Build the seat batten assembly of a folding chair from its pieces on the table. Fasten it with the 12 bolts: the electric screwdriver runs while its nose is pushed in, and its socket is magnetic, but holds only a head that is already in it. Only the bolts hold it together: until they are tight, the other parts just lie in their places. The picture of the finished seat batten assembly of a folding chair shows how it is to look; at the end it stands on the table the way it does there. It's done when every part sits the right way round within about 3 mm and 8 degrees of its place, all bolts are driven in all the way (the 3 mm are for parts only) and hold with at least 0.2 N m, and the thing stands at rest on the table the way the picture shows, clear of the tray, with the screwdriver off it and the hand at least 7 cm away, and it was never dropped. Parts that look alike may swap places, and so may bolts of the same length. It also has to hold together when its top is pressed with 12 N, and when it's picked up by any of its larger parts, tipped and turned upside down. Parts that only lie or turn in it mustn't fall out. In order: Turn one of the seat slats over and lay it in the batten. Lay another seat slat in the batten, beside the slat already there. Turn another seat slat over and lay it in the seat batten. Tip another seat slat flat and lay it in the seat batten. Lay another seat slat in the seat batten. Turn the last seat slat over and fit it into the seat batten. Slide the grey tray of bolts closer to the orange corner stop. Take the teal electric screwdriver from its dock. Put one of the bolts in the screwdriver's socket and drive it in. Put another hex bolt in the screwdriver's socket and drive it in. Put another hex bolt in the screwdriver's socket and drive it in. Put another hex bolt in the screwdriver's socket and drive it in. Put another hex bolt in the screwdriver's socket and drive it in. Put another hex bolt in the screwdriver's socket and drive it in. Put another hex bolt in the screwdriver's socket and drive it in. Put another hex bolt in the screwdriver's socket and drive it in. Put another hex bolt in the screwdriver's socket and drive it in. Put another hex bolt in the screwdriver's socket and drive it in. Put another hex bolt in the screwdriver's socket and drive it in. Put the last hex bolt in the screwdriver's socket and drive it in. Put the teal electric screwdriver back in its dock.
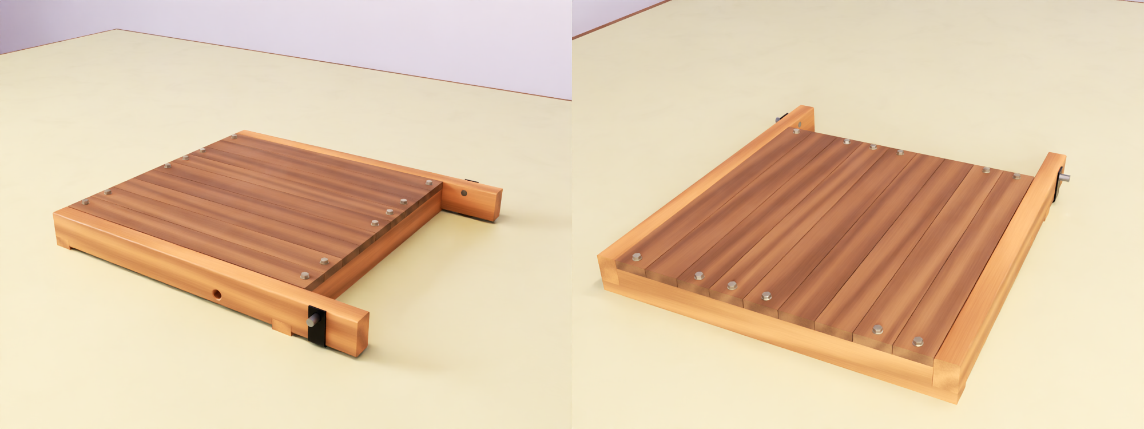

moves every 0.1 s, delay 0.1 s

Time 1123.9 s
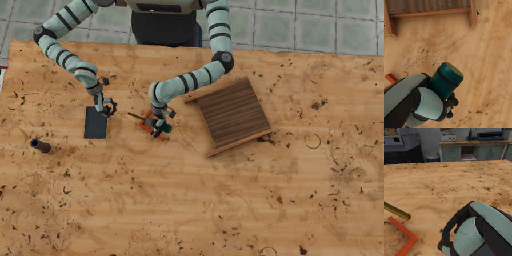C576 R425840356570571495462530412000t515533590i516543592m506536558e351819428 L465829327458539418472409470000t514455598i521460602m504470597e532808397

R519490499512499497500 Li496506497
R514492500508499498500 Li497509495
R509494501504499499500 Li497511494
Li497509496
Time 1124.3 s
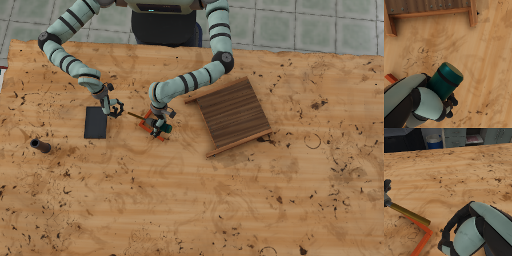C576 R431837355572569505465543417000t515533590i516543592m506536558e356817422 L465829327458539418472409470000t514455598i521460602m504470597e532808397

Li496506498
Lt505491496
Li496510495
Li497512493m500502499
hold
